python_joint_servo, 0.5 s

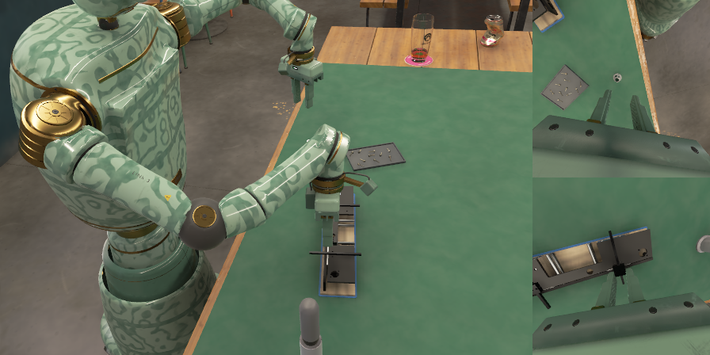R joints 71 11 -66 76 101 -137 97, 546 -95 81, 3 -21 -98, 15 -96 22, 18. L joints 104 74 -101 124 119 -101 141, 401 329 161, 0 -1 -100, -86 51 0, 34. Torso joints 280. Base. Camera 692 -845 856, -27 74 -62, 96 27 -9
right.servo_j([1.241, 0.195, -1.156, 1.321, 1.769, -2.393, 1.699])
right.gripper.move(0.018)
left.servo_j([1.823, 1.286, -1.760, 2.168, 2.073, -1.759, 2.466])
left.gripper.move(0.034)
torso.move(0.280)
base.move(0.000, 0.000, 0.000)

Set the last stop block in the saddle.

right.servo_j([1.206, 0.190, -1.148, 1.306, 1.695, -2.342, 1.646])
right.gripper.move(0.000)
left.servo_j([1.824, 1.283, -1.761, 2.167, 2.074, -1.763, 2.471])
